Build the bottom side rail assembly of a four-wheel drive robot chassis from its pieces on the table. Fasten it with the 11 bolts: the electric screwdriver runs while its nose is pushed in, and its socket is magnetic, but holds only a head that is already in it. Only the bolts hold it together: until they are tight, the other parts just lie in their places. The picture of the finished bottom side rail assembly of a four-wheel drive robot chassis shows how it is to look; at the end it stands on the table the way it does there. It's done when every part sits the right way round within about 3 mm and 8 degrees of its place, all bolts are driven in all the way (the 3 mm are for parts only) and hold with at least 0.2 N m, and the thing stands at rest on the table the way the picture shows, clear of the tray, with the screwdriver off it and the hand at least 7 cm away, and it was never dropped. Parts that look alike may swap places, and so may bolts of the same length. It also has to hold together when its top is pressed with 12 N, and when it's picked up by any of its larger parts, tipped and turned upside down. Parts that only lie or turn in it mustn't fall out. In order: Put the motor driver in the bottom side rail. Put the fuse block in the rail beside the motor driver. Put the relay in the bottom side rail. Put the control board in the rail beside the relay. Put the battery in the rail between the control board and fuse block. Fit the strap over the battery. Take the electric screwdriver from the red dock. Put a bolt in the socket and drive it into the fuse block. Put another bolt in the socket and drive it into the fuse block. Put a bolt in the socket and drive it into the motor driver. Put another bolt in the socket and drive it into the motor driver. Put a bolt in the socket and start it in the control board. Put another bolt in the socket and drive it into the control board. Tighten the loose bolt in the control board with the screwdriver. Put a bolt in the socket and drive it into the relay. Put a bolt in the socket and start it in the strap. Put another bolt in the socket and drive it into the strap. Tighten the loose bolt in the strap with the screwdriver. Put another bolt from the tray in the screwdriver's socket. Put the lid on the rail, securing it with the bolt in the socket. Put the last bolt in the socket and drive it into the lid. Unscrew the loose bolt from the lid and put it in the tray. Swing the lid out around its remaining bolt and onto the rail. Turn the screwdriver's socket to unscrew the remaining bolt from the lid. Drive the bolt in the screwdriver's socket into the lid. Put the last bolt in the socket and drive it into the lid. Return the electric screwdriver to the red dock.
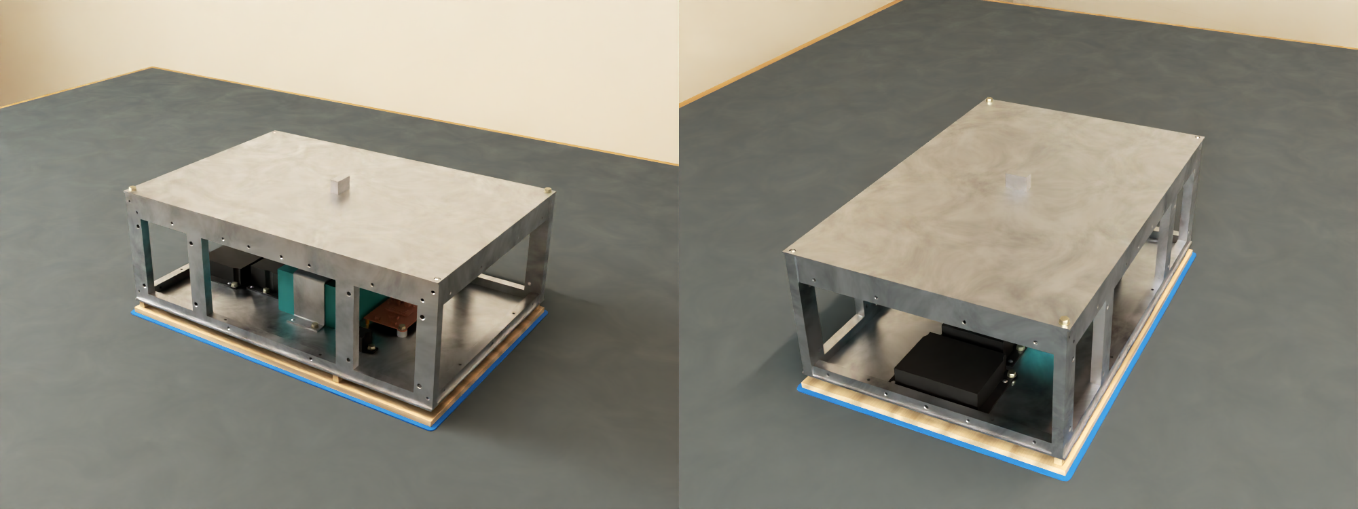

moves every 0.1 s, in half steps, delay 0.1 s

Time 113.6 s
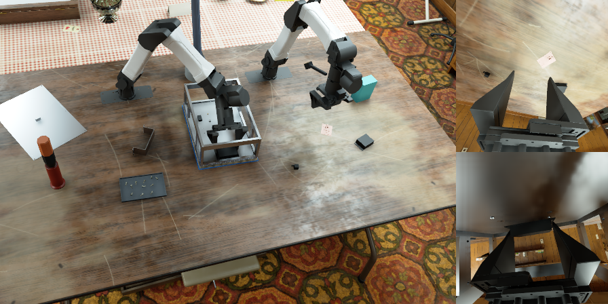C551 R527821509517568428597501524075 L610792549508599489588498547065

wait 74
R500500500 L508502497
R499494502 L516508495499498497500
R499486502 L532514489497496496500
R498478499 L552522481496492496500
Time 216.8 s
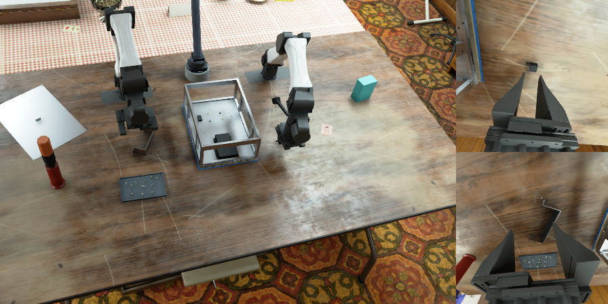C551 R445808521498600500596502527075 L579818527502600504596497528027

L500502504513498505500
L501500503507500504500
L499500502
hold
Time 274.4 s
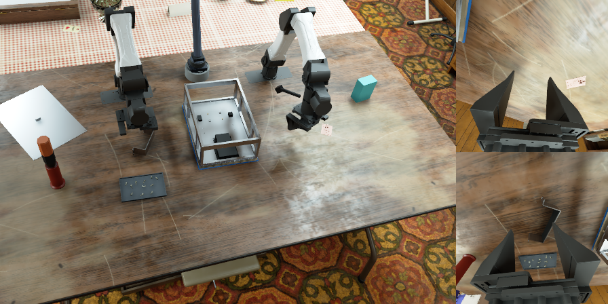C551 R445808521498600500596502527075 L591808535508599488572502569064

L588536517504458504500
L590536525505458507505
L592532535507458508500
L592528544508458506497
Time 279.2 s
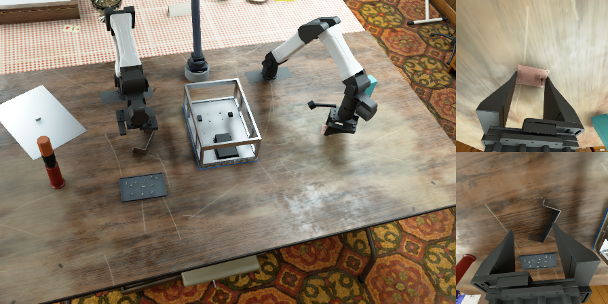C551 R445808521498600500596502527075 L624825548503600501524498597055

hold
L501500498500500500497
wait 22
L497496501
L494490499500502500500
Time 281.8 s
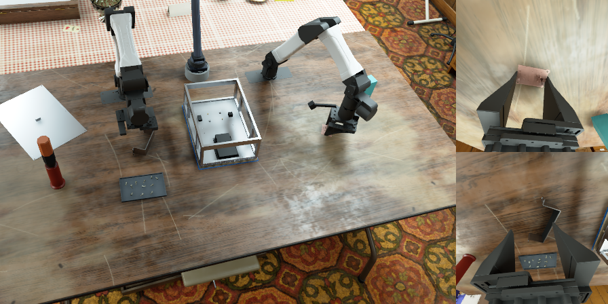C551 R445808521498600500596502527075 L624825548503600501524498597053

L487484498498506499500
L479480498497512496500
L469480500497522496500
L463480502499530497500
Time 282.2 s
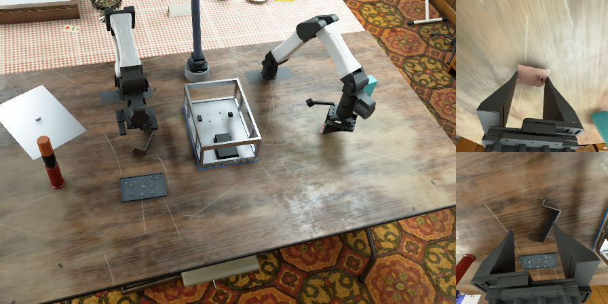C551 R445808521498600500596502527075 L621822548504600500528499596053

L463482502499536497500
L468484502500538496500
L470488503502540496500
L472490502502540496500
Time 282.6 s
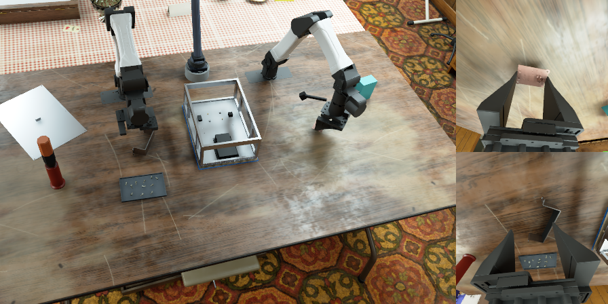C551 R445808521498600500596502527075 L614819549506600498550499587053

L473490504504542497500
L475490505504542497500
L475492505504542497500
L475492505504542497500
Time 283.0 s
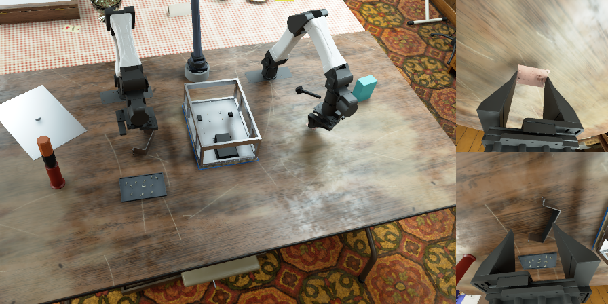C551 R445808521498600500596502527075 L610817549507600497571497570053

L477492506504540497500
L478492504504540497500
L478492504504542497500
L479492505504542497500
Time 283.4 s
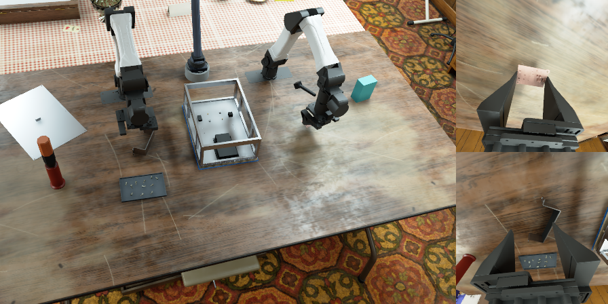C551 R445808521498600500596502527075 L606816550508600497587495549053

L479492505504542496500
L479494505504540496500
L480494504504540496500
L480494504505542498500
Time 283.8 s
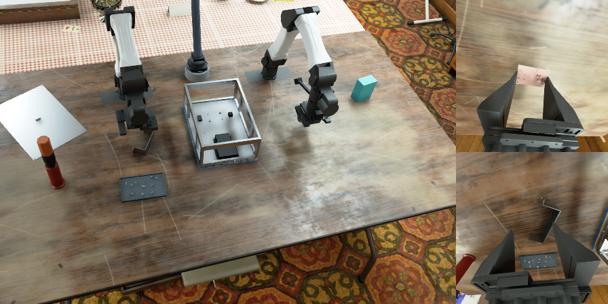C551 R445808521498600500596502527075 L602815551509600496597492523053

L482496504505542498500
L483498503506542496500
L483498503506540496500
L484498505506540496500
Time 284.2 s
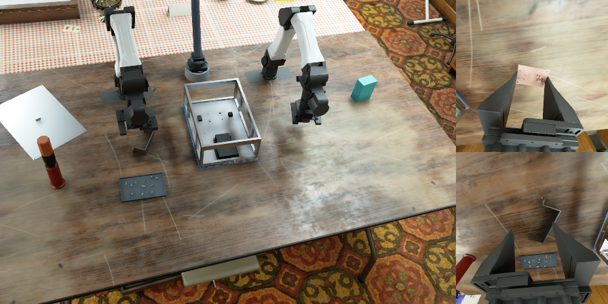C551 R445808521498600500596502527075 L599814552509600497599491496053

L482498504505542498500
L482500504505542498500
L485500504506542496500
L485500504506540496500
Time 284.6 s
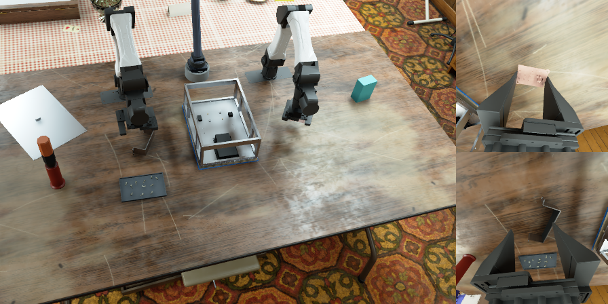C551 R445808521498600500596502527075 L596814552510600497595490469053

L483500503504540497500
L484500501504540497500
L484502501505542498500
L482502500505542498500
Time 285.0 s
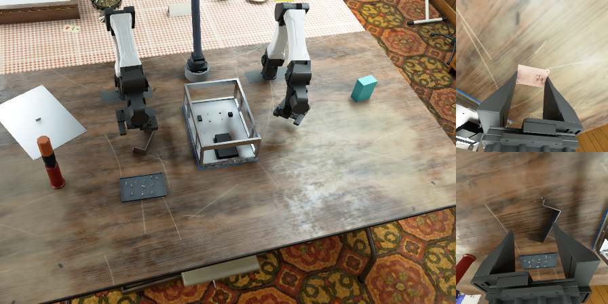C551 R445808521498600500596502527075 L594814553510599497583490445053

L482504500505542498500
L484506501505540498500
L483508503505542498500
L483508503504542500500
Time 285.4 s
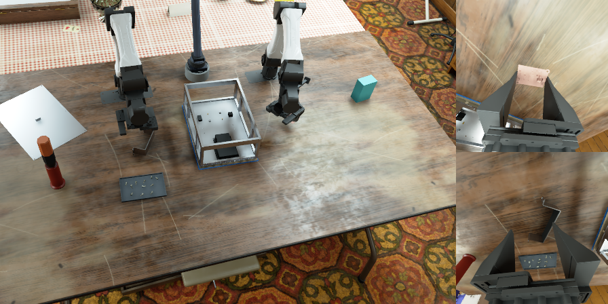C551 R445808521498600500596502527075 L591815552510600498568492427053

L481510502504542500500
L482512500504540500500
L479514501505540503500
L478516504504540504500
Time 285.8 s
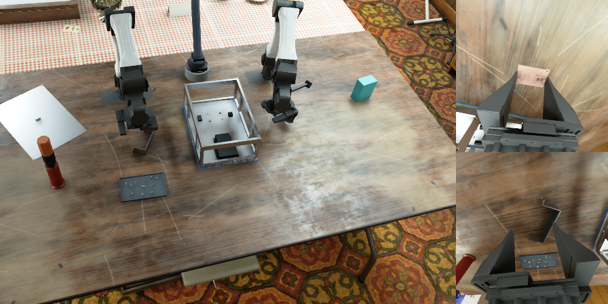C551 R445808521498600500596502527075 L587818552509600498543495410053

L477518506504540506500
L478520504503540508500
L478518504502536510500
L480514504500530509500
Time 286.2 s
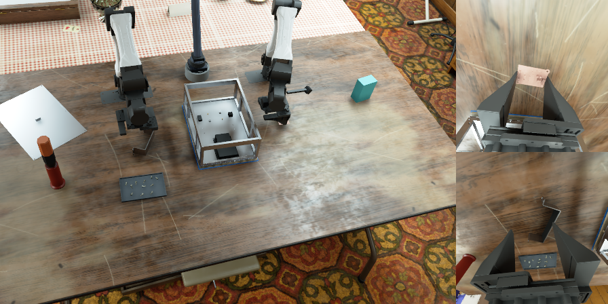C551 R445808521498600500596502527075 L583821553503600499518498402053

L485510504499522506500
L490508502499514506500
L495504502500508504500
hold
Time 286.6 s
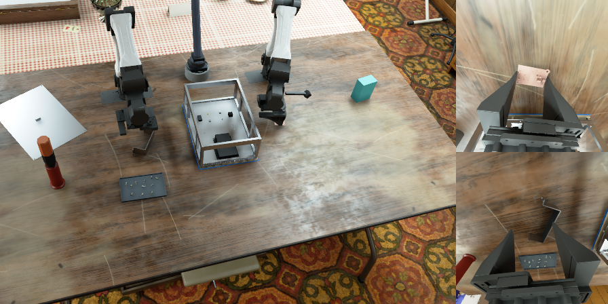C551 R445808521498600500596502527075 L581823553499600498505498400053

L498500499
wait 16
L500502500
L500504500500500500500
L499508502
L499508502501500498500
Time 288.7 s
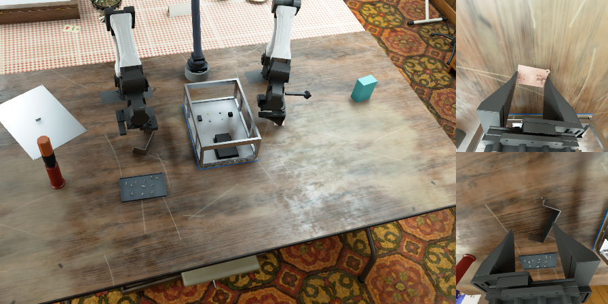C551 R445808521498600500596502527075 L581824553498600498504498400053

L499508502
L502508501
hold
hold
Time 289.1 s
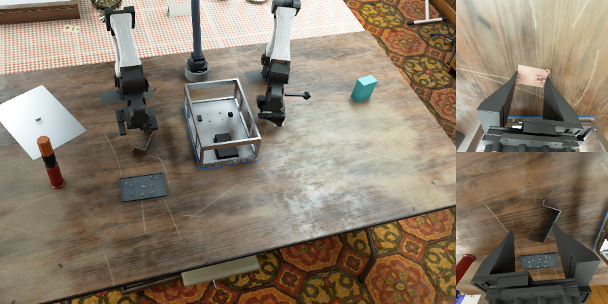C551 R445808521498600500596502527075 L581825554499600499504499400053

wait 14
L500502500498500499513
hold
L503502499500500500500
L501502494
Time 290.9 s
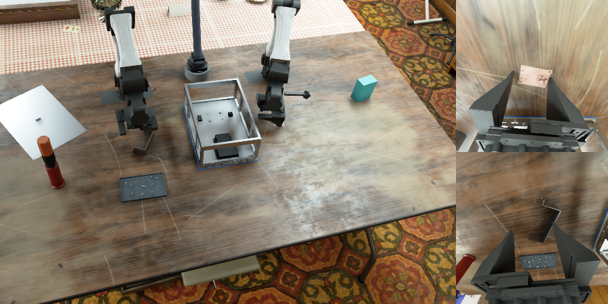C551 R445808521498600500596502527075 L581825555499600500505500400066

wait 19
L501498494
L500492496498500499500
L501484498
L502480501500498500500
L503478504500496500500
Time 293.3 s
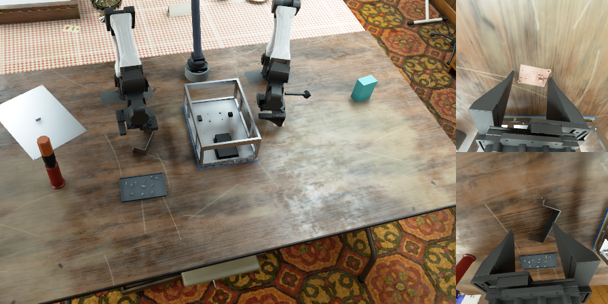C551 R445808521498600500596502528075 L581824555499600499505499400066

L502480505500490500500
L503486508500482500500
L506492510499474502500
L508496511499468502500
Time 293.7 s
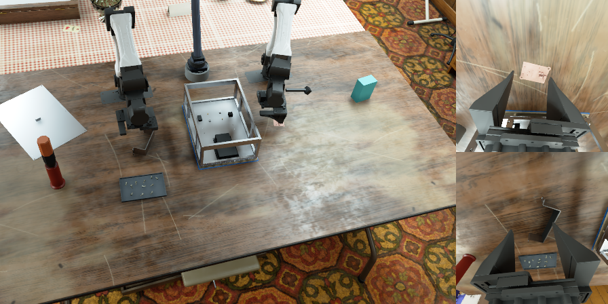C551 R445808521498600500596502527075 L581820555499600499509499400066

L506498510499462502500
L505500512499460502500
L505500512497458501500
L504500511497460501500
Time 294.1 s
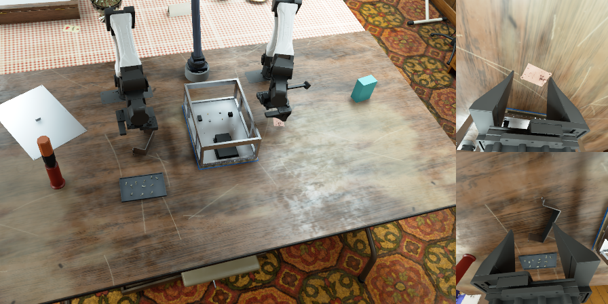C551 R445808521498600500596502528075 L582820558499600499533499406066

L502500510499460502500
L502500510499458502500
L502498510497458501500
L501498512497458501500
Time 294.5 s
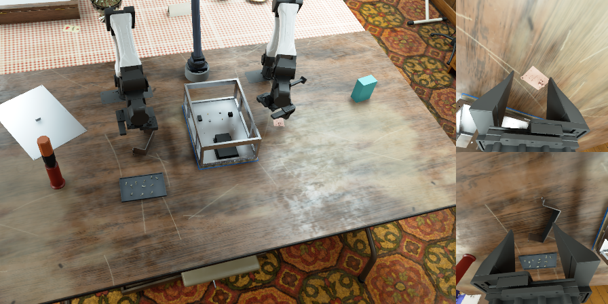C551 R445808521498600500596502528075 L583820560499600498557499418066

L500496509496458503500
L501496507499458502500
L499496506499458502500
L497496505497458501500
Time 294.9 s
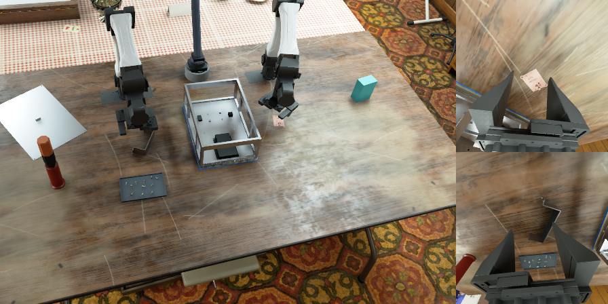C551 R445808521498600500596502527075 L583819563500600497577498436066

L497496505496458503500
L497496505498460504500
L496496507499460502500
L495496506499458502500
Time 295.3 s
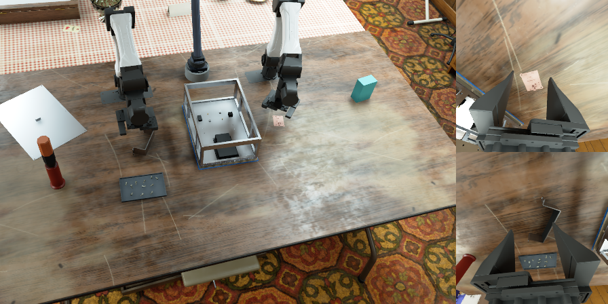C551 R445808521498600500596502527075 L582818564500600496591498459066

L496496504498458504500
L496496504498458504500
L496496504499458502500
L494496504499458502500
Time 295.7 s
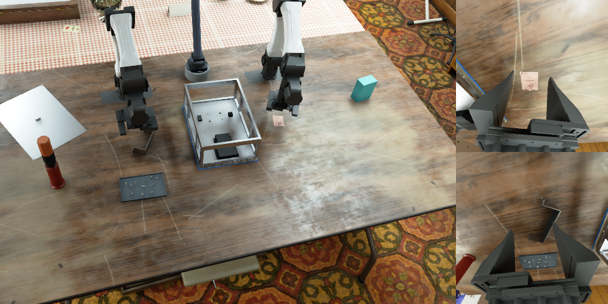C551 R445808521498600500596502528075 L581817566500600496599499485066

L495496502499460502500
L495496502499460502500
L494496504498458504500
L494496504498458504500
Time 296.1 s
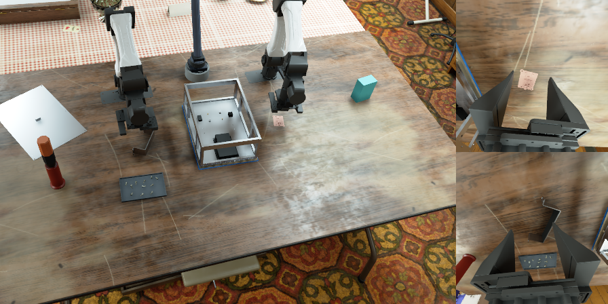C551 R445808521498600500596502528075 L580817566500600496600500509066

L495496502501458503500
L494498499501458503500
L495498497501458503500
L495498497501460503500
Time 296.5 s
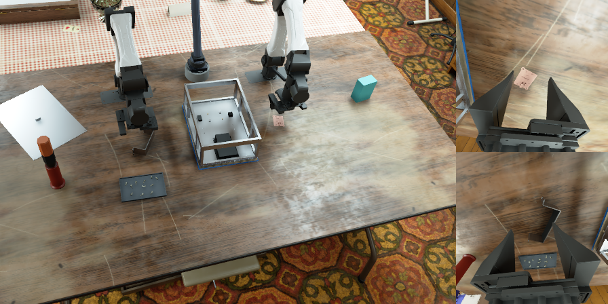C551 R445808521498600500596502528075 L578816567500600496593501536066

L495498497500460504500
L495498497500458504500
L496498496503458504500
L495500493503458504500
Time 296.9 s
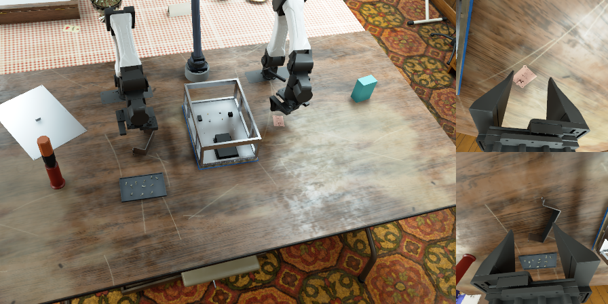C551 R445808521498600500596502528075 L577816566499600497578503562066

L493502492503458504500
L496502491503458504500
L497502492503458504500
L498502490502460505500
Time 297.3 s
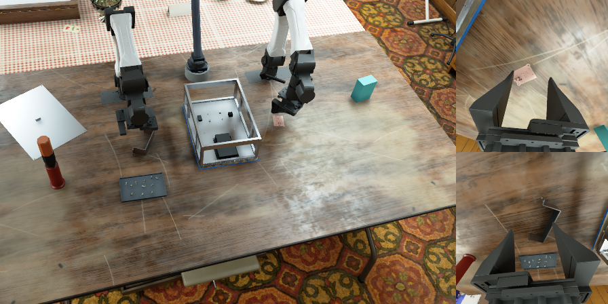C551 R445808521498600500596502528075 L576816564498600499558502581066

L498504490502460505500
L500508487503458504500
L502510483504458504500
L503512481504458504500
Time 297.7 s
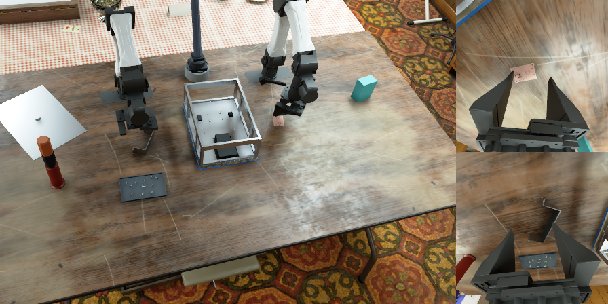C551 R445808521498600500596502528075 L575816562496600500538502592066

L503512481503460504500
L505512482503462504500
L504512484503466504500
L504512488503474504500
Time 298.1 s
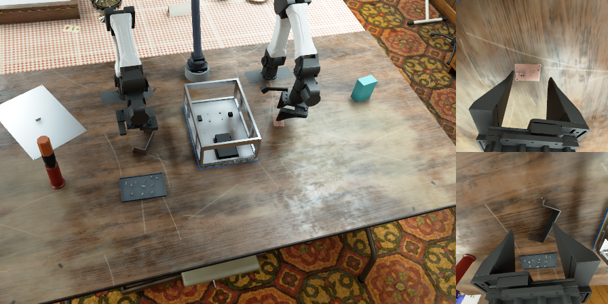C551 R445808521498600500596502528075 L576818558494600502509499600066

L502510492502482501500
L501506494502490501500
hold
hold
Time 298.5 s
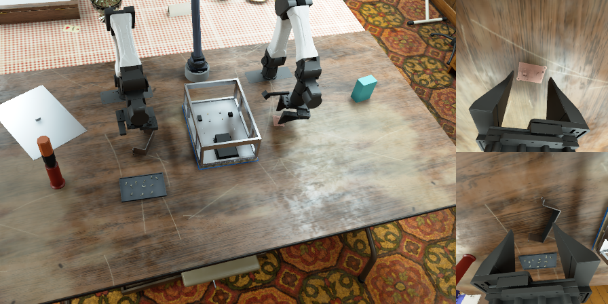C551 R445808521498600500596502528075 L576820556492600503496497600066

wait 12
L500502500
L501510498
L498518499498502499500
L498522499
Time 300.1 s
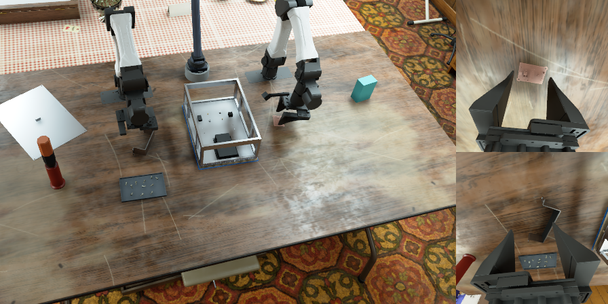C551 R445808521498600500596502528075 L576821556492600503496497600066

L500522500501502498500
L500514500501502498500
hold
hold
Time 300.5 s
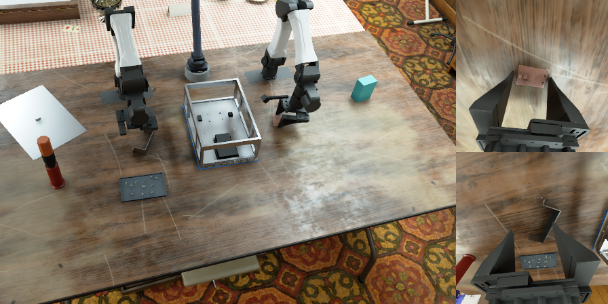C551 R445808521498600500596502528075 L576825556493600502496497600066

L500502500500500500497
hold
L500500500500502500497
hold
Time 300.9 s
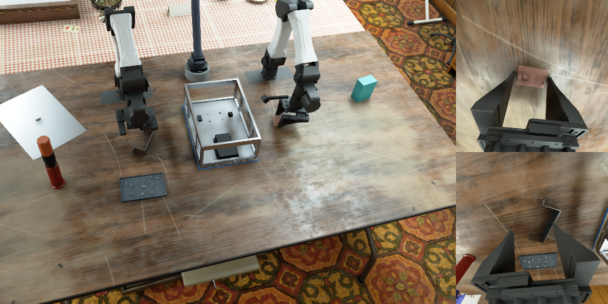C551 R445808521498600500596502528075 L576825556493600502496497600060

L500500500500500500497
hold
L500500500500500500497
hold
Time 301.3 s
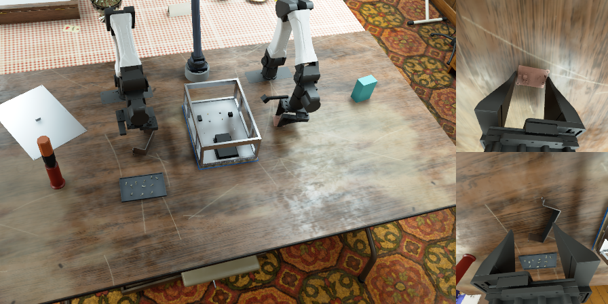C551 R445808521498600500596502528075 L576825556493600502497497600054

L500500500500500500497
hold
L498500499500500500497
hold
L500500500
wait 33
L500498500
L498492499500502500500
L492480494500506500500
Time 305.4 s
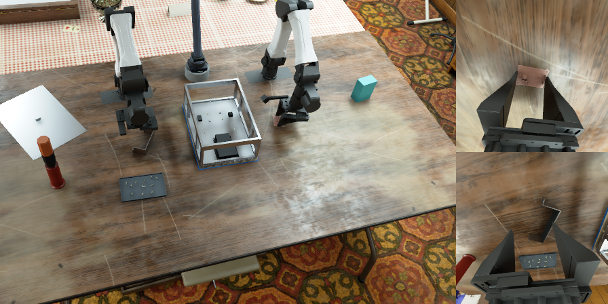C551 R445808521498600500596502528075 L576825556493600502497497600053

L485464490501512498500
L475448483501520498500
L463430475499528497500
L454420470498536495500
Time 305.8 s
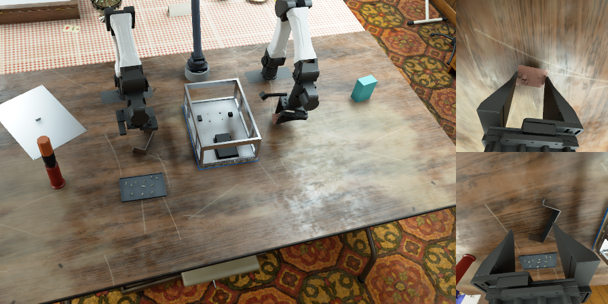C551 R445808521498600500596502528075 L574819554494600503503497600053

L451418469495538493500
L448418469493540492500
L441416470493542492500
L436422472494542490500
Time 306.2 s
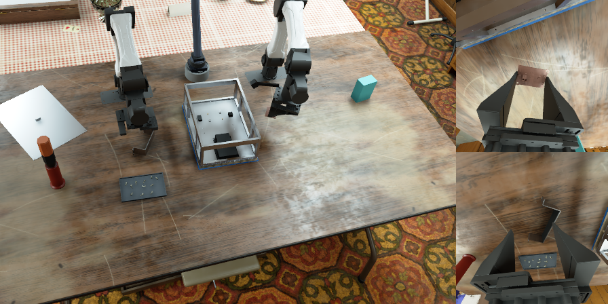C551 R445808521498600500596502528075 L565804548498600500527500596053

L433432477493542492500
L433444482495542493500
L432458484496542494500
L428474486499542493500
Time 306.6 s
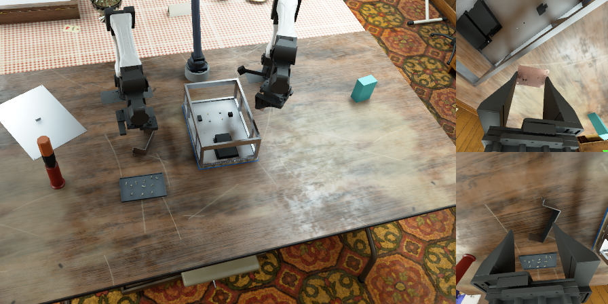C551 R445808521498600500596502528075 L553791544503600496553502585053

L428494493501542494500
L425512498504542496500
L420530500506542496500
L420548502508542497500
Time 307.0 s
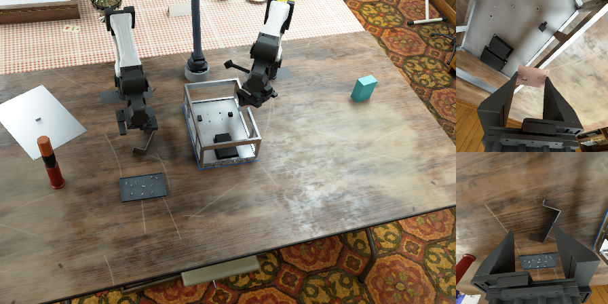C551 R445808521498600500596502528075 L539789542505600495574500567053

L423566510511540501500
L427578519513538502500
L431584530512534504500
L440582539512532504500
